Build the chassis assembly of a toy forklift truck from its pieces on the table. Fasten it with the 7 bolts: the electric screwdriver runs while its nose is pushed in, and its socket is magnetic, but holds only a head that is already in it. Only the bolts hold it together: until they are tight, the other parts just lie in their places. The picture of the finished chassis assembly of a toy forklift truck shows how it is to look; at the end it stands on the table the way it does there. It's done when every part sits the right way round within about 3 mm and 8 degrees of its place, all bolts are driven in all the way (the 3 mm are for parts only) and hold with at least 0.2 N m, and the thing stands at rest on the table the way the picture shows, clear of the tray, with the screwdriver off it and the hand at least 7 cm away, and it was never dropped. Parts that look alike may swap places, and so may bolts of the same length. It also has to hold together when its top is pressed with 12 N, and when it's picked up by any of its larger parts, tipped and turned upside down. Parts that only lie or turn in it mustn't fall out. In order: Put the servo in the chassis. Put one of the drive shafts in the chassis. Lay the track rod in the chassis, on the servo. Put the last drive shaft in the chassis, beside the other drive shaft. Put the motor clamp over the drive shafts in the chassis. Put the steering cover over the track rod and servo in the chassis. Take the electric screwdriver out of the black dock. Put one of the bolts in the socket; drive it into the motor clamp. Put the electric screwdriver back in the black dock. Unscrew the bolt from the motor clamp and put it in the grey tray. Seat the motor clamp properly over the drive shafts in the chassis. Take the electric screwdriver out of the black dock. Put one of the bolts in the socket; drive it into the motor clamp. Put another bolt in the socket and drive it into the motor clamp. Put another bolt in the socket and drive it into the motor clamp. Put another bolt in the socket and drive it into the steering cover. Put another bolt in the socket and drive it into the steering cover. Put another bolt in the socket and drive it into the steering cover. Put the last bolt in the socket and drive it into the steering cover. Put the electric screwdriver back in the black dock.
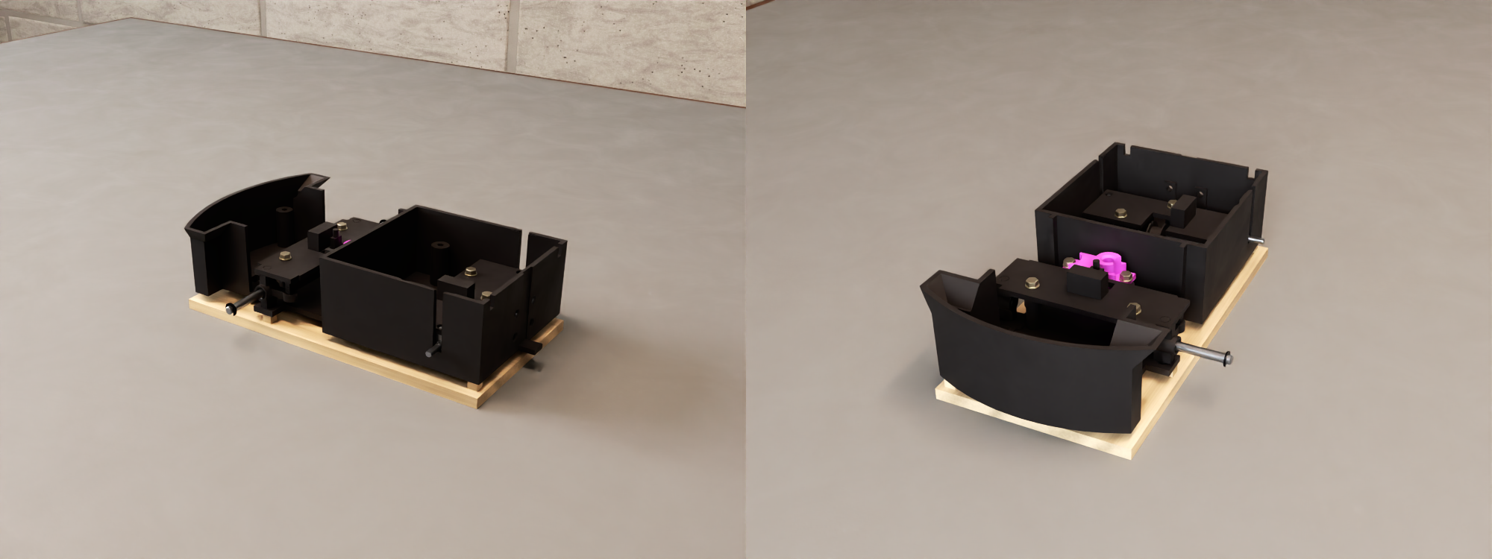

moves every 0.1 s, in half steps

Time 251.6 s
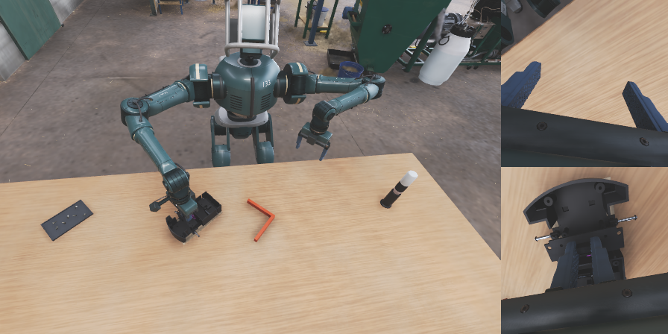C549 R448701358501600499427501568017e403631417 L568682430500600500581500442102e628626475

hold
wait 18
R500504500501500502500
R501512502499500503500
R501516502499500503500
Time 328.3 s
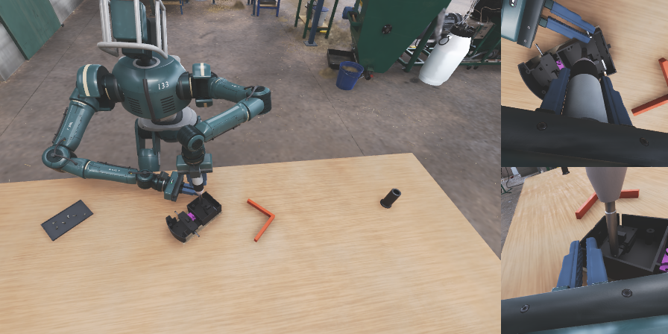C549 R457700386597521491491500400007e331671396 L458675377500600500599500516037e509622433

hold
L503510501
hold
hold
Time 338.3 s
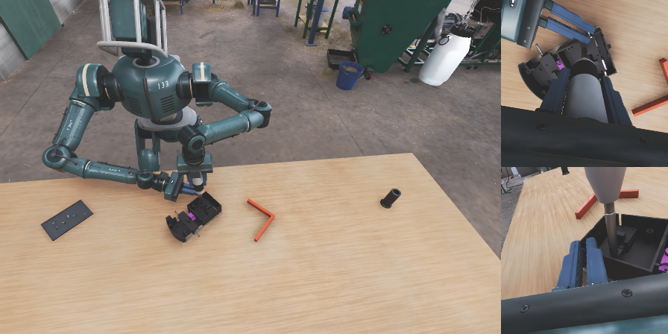C549 R457701386597521491491500400007e331671396 L458675377499600500599501516037e510635430

hold
hold
hold
hold
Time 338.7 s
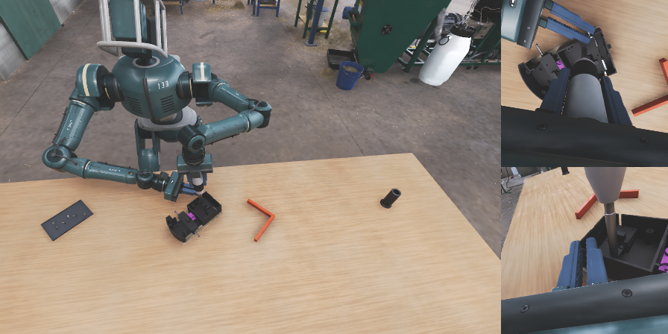C549 R457701386597521491491500400007e331671396 L458675377499600500599501516037e510635430

hold
hold
hold
L500500500
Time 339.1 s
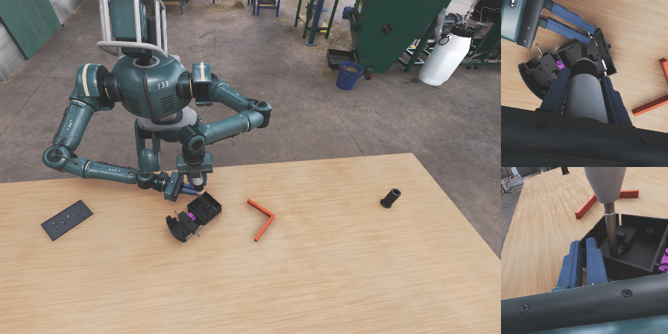C549 R457701386597521491491500400007e331671396 L458675377499600500599501516037e510635430

L499496498
L499492498
L499488498
L500484500
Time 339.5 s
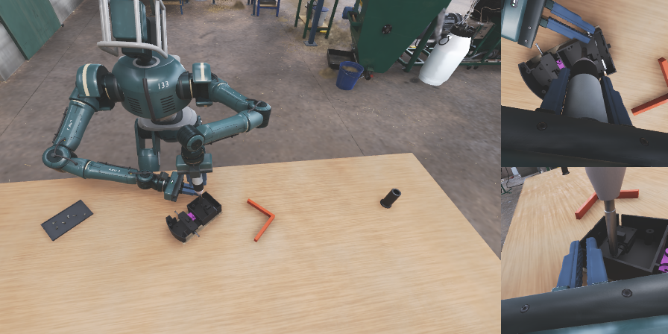C549 R457700386597521491491500400007e331671396 L458674377500600500599500516037e509635430

L500484500
L499484498
L499482498
L500482500
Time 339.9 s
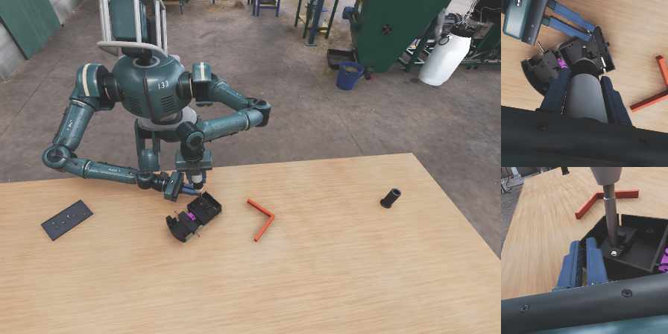C549 R457701386597521491491500400007e331671396 L457671377500600500599500516037e508633429

L500482500
L500486500
hold
hold
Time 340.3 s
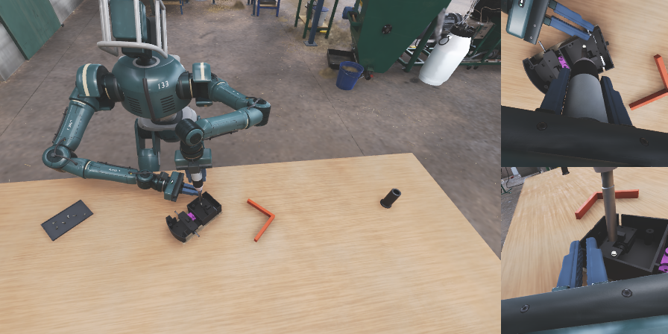C549 R457701386597521491491500400007e331671396 L458669377500600500599500516037e508632429

hold
hold
hold
hold
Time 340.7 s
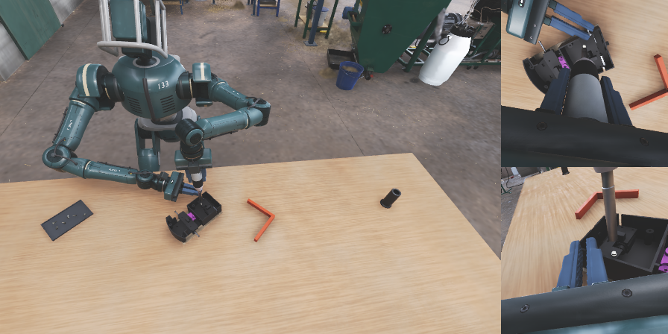C549 R457701386597521491491500400007e331671396 L458669377500600500599500516037e508632429

hold
hold
hold
hold
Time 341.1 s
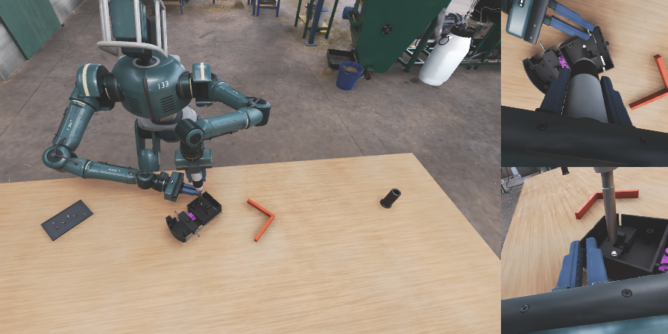C549 R457701386597521491491500400007e331671396 L458669377500600500599500516037e508632429

hold
hold
hold
hold
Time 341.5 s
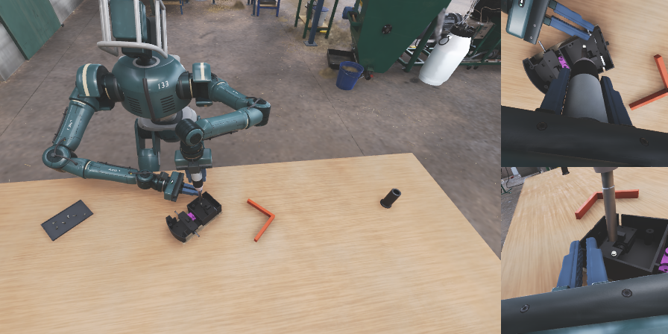C549 R457701386597521491491500400007e331671396 L458669377500600500599500516037e508632429

hold
hold
hold
hold
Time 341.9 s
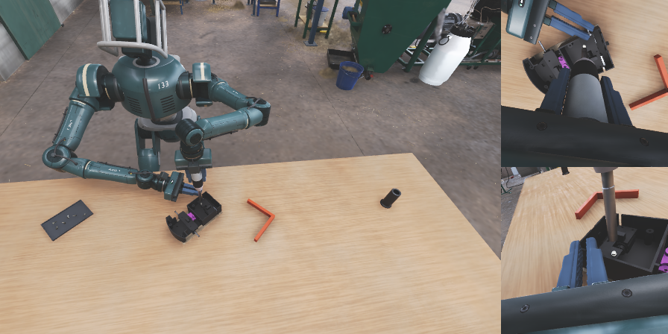C549 R457701386597521491491500400007e331671396 L458669377500600500599500516037e508632429

hold
hold
hold
hold
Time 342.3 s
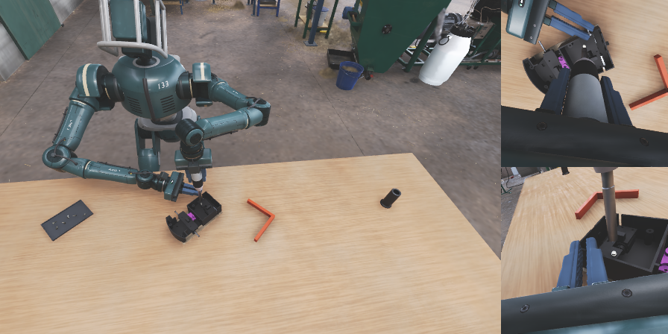C549 R457701386597521491491500400007e331671396 L458669377500600500599500516037e508632429

hold
hold
hold
hold
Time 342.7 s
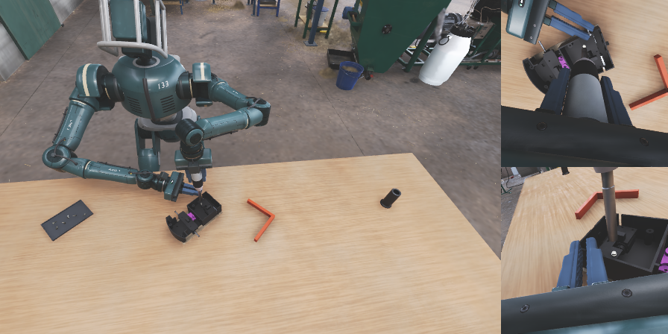C549 R457701386597521491491500400007e331671396 L458669377500600500599500516037e508632429

hold
hold
hold
hold
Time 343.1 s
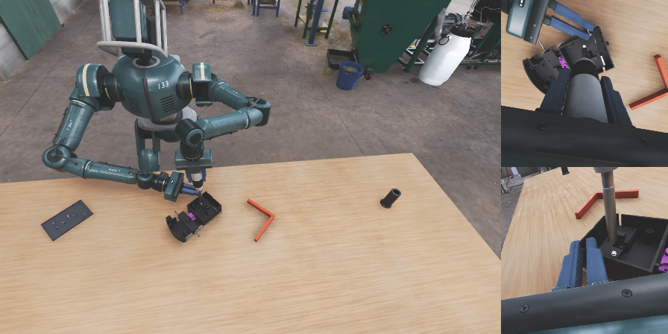C549 R457701386597521491491500400007e331671396 L458669377500600500599500516037e508632429

hold
hold
hold
hold
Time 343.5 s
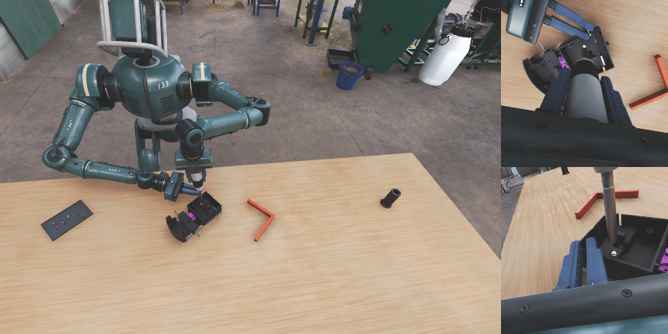C549 R457701386597521491491500400007e331671396 L458669377500600500599500516037e508632429

hold
hold
hold
hold
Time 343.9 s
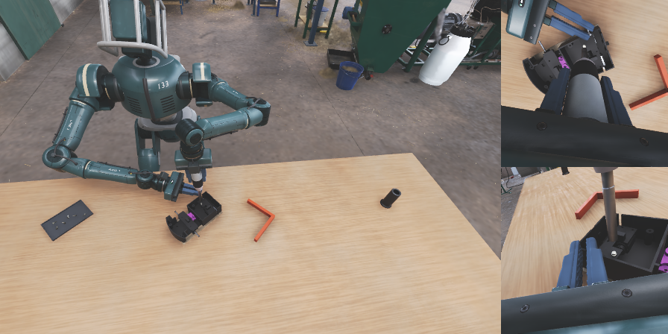C549 R457701386597521491491500400007e331671396 L458669377500600500599500516037e508632429

hold
hold
hold
hold
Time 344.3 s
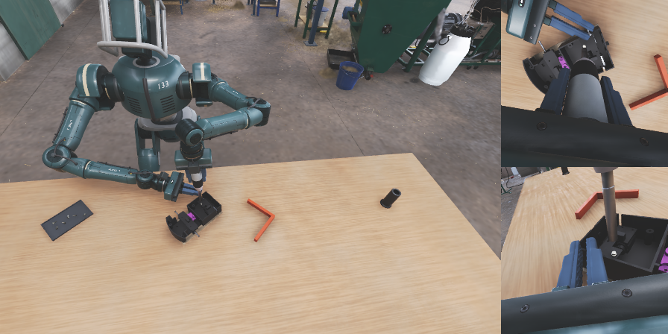C549 R457701386597521491491500400007e331671396 L458669377500600500599500516037e508632429

hold
hold
hold
hold
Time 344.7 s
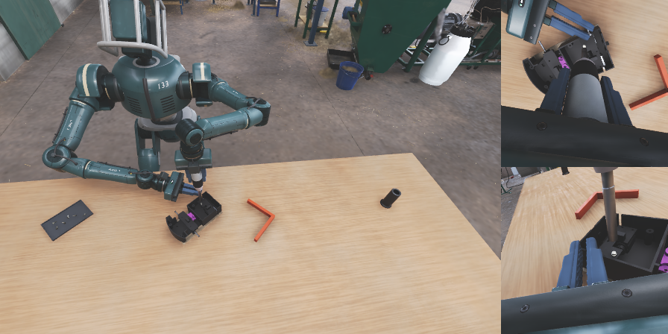C549 R457701386597521491491500400007e331671396 L458669377500600500599500516037e508632429

hold
hold
hold
hold
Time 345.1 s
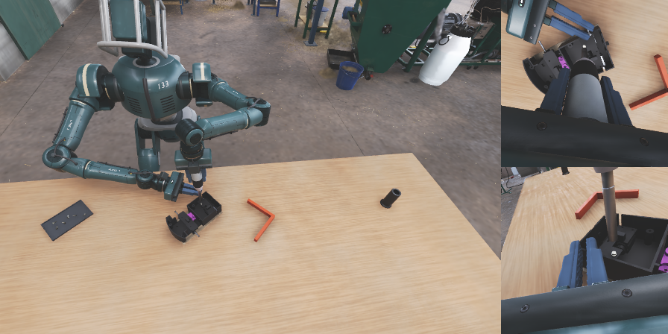C549 R457701386597521491491500400007e331671396 L458669377500600500599500516037e508632429

hold
hold
hold
hold
